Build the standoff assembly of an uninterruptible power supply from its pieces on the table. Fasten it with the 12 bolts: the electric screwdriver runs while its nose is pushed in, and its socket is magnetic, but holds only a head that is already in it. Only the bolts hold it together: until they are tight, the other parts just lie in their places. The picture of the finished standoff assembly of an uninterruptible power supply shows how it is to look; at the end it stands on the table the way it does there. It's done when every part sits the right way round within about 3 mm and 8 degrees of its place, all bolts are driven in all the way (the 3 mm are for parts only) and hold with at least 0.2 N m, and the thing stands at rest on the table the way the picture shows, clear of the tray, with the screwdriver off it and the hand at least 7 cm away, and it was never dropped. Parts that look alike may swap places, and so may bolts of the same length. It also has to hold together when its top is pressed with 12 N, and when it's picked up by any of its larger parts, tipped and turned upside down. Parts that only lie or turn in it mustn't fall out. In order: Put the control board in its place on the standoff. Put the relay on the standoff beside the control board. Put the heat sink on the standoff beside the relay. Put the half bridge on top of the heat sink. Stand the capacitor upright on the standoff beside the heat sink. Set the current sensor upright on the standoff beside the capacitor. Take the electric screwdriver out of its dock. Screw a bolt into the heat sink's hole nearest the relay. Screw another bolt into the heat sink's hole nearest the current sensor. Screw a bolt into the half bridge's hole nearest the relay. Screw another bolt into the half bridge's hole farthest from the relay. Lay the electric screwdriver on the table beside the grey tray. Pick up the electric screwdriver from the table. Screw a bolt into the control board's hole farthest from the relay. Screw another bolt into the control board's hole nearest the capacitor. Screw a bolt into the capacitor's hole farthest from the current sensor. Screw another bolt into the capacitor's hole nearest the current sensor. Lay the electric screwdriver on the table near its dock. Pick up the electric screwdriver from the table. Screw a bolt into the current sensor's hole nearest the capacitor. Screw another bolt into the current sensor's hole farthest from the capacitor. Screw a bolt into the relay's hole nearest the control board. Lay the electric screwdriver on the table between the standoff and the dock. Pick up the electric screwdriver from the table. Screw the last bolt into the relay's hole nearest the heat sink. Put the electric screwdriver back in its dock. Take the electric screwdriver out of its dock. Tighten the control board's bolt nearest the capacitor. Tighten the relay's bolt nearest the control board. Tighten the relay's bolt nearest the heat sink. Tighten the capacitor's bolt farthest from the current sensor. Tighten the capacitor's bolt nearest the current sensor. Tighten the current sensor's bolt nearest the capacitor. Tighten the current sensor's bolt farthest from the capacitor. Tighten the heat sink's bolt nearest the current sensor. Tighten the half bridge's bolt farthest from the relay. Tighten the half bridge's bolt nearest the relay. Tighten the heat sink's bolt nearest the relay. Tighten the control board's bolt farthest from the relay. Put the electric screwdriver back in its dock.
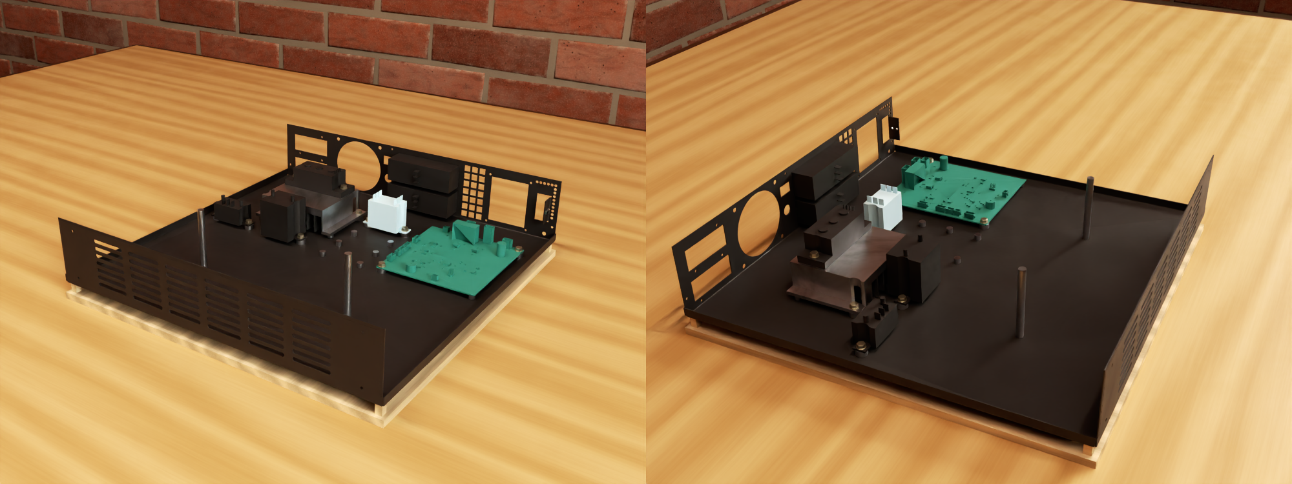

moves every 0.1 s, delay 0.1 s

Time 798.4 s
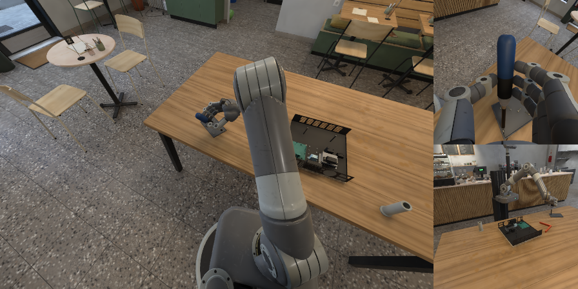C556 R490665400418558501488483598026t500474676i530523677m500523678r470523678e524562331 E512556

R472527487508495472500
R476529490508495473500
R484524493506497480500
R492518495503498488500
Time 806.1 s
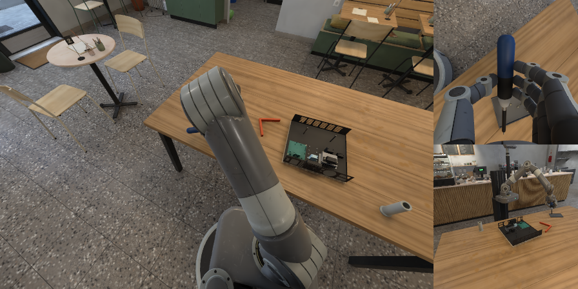C556 R482676398453588505471479594026t500474675i530522677m500523678r470524678e499558315 E512556

hold
hold
hold
hold
hold
Rm500484494
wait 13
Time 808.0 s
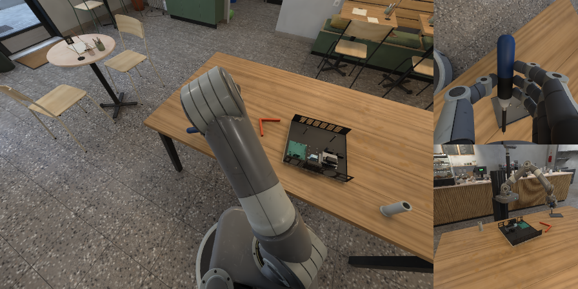C556 R482676398453588505471479594026t500474675i530522677m500523678r470524678e499558315 E512556

hold
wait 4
Rr500486495
hold
hold
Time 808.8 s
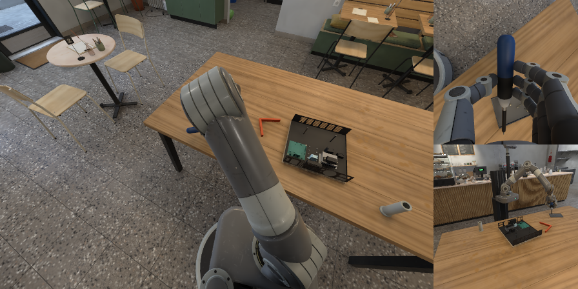C556 R482676398453588505471479594026t500474675i530522677m500523678r470524678e499558315 E512556

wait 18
R500498500
R500492500
R501484500
R501470499m500484493e503488488
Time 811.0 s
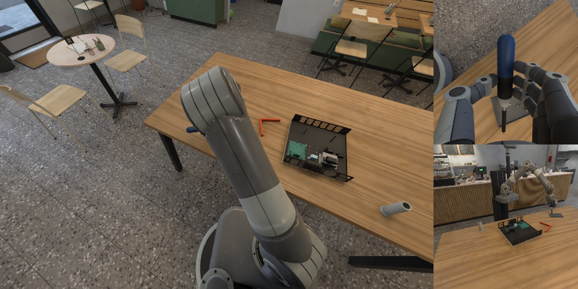C556 R482673398453588505471479594026t500474675i530522677m500523678r470523678e500556314 E512556

R501459499
R501451499
R501448500
R500447501m500484494e509484483
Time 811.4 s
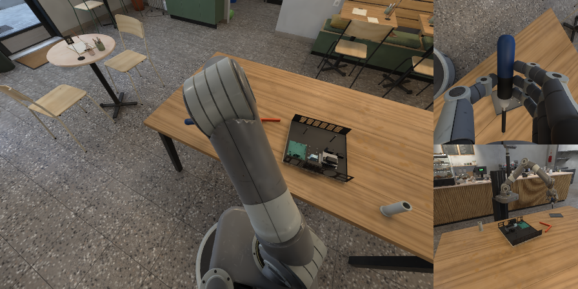C556 R482656397453588506472479594026t500474676i530521677m500523678r470523678e502550308 E512556

R500447501
R500447500
R502447501
R500449500e508490490
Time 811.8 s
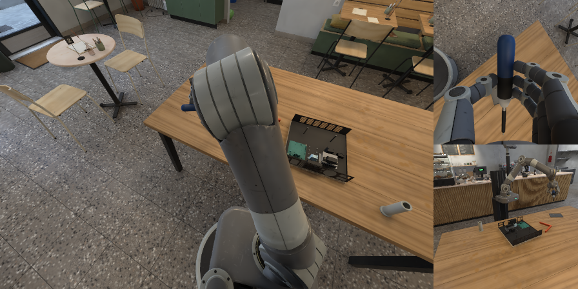C556 R482633398453588506472479594026t500474676i530521677m500523678r470523678e507543300 E512556

R499453500
R498464499
R500476499
R500487500
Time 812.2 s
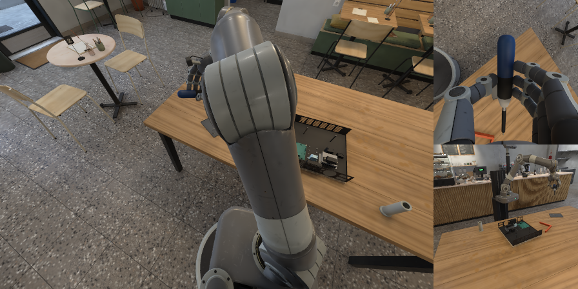C556 R482615397453588505471479594026t500474676i530521677m500523678r470523678e510539296 E512556

hold
hold
hold
hold
hold
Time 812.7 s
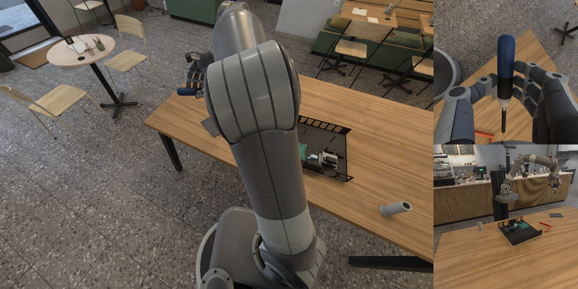C556 R482613398453588505471479594026t500474676i530521677m500523678r470523678e511539296 E512556

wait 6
R501499500
R505502502
R510507504499501501500
R518513507497504501500
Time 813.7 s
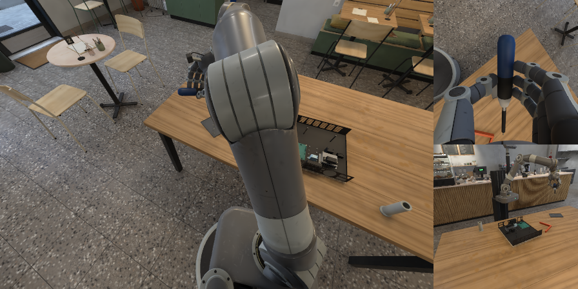C556 R483614398453588505472479594026t500474676i530521677m500523678r470523678e511539296 E512556

R526518510495505501500
R535523512494506502500e502512524
R541527513494507503500
R544528512494507504500
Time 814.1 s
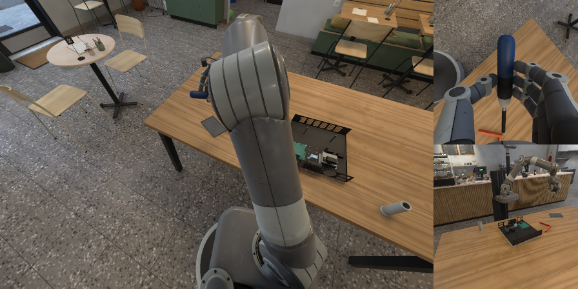C556 R496624403451587502480486597026t500474676i530521677m500523678r470523678e512543304 E512556

R545527511494508504500t500523492
R545526509494508504500
R544526507494508505500e516518527
R546524505494509506500t500523491r500487496
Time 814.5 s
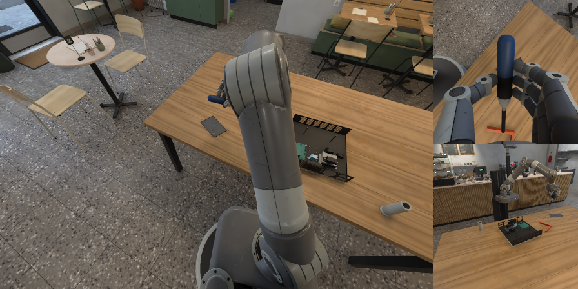C556 R515636407445584500492495600026t500474676i530521677m500523677r470523678e519549316 E512556

R547521503494509507500
R550516501495510508500
R552511500496510509500e532513520
R552507498496510510500
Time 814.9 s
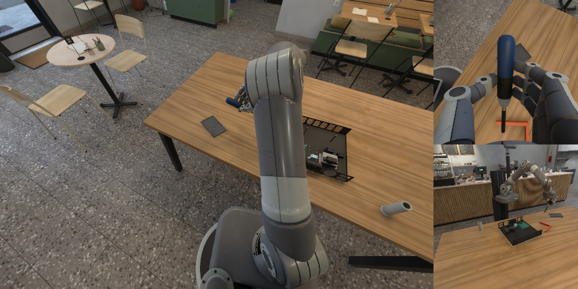C556 R536645408436577502506503600026t500474676i530521677m500523677r470523678e530556327 E512556

R553505497497511510500
R552502495498512511500i500489496
R551499493498512512500e539510507
R548494492499511511500
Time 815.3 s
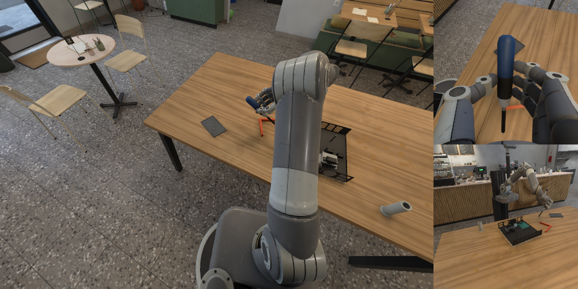C556 R559647406425565510522510597026t500474676i530521677m500523677r470523678e546560333 E512556

R547489491501511511500
R545481490502511511500
R545478489502511511500
R545480489503511511500e533501491
